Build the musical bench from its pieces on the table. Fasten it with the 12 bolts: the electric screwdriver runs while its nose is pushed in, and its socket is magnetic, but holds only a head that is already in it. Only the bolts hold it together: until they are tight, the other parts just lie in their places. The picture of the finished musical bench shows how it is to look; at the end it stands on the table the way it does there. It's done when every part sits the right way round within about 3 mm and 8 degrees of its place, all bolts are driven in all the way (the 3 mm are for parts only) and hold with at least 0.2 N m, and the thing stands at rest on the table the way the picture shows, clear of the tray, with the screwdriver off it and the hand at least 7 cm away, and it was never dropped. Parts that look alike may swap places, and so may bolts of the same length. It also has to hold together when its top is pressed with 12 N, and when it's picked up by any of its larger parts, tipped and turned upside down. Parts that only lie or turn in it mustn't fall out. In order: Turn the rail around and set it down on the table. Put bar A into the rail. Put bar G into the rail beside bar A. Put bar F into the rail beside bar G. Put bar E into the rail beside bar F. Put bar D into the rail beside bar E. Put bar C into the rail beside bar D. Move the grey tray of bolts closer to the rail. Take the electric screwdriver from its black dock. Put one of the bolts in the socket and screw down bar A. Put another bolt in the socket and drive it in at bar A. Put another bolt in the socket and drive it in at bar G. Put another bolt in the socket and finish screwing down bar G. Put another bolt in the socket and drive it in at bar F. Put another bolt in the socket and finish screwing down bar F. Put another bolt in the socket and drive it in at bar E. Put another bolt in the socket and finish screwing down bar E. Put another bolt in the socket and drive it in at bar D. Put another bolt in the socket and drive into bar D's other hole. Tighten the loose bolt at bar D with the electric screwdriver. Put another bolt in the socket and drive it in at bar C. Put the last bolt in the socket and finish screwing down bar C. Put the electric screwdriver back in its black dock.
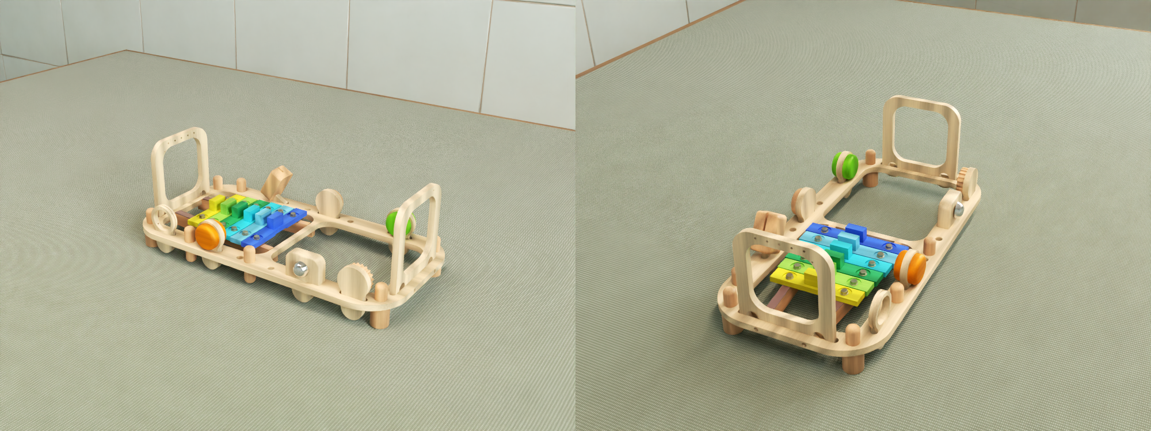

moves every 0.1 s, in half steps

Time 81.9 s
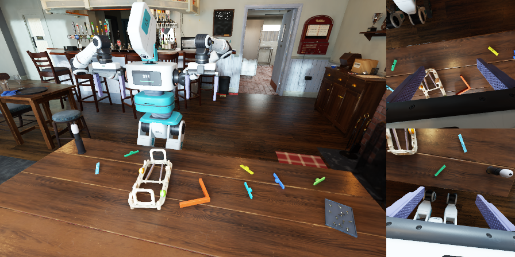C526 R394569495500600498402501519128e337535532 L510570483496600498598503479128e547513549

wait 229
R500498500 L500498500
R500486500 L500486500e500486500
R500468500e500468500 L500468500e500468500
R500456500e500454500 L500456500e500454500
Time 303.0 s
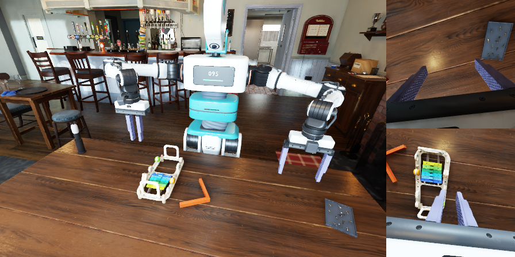C526 R442597429501600498402501520027e401532493 L603618391496600499594504466119e652551450

L582540474500512498495
L582542474498514498500
L584542474498514500500e508496512
L586540474498512500504
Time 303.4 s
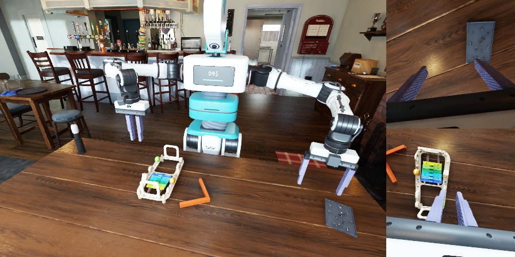C526 R442597429501600498402501520027e401532493 L622628386496600500590504456114e654551454

L584540474498510500500
L581544476498510498500
L575550477498510498500
L566556481498508500500
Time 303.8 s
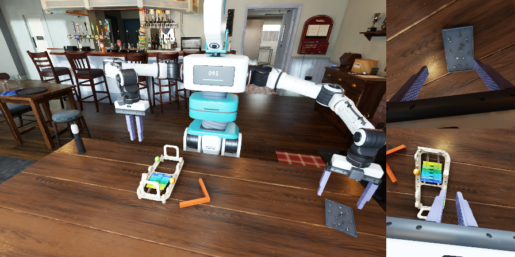C526 R442597429501600498402501520027e401532493 L640638380496600500586504449113e653553452

L547552486498506500500
L528540491
L511522494
hold
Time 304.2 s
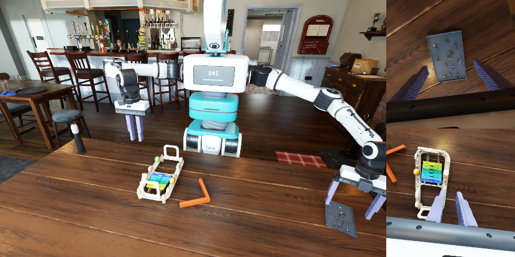C526 R442597429501600498402501520027e401532493 L648646378496600499584504447113e650557450

L500500500500500498500
hold
hold
hold
hold
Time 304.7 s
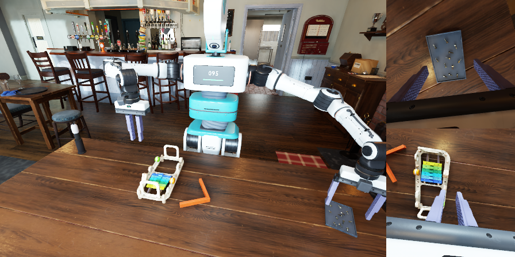C526 R442597429501600498402501520027e401532493 L648646378496600500585503447113e650557450

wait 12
L500506502
L497520508
L496532511500498500500
L498536510
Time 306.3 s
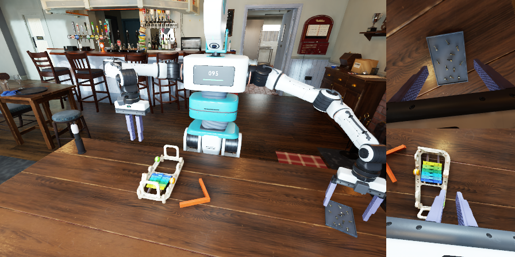C526 R442597429501600498402501520027e401532493 L648650380497600500585503447113e650558451

L499534508
L499530504
L500526500
L498518498
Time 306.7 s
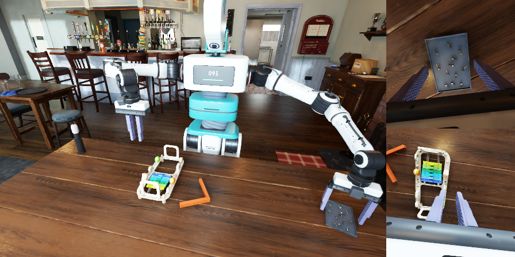C526 R442597429501600498402501520027e401532493 L647657381496600500585503447113e649561450

L498510498
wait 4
L500500500500500500460
L500500500500500500460
L500500500500500500460
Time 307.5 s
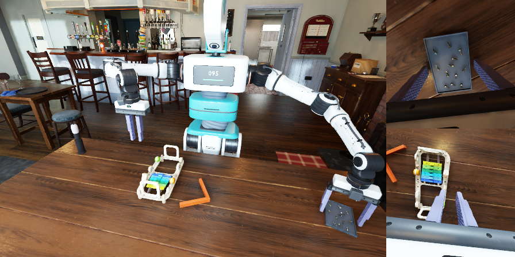C526 R442597429501600498402501520027e401532493 L647659380496600500585503447113e648562450

hold
L500500500500500500460
L502500500500500500490
L502500500500500500490
L502500500500500500490
hold
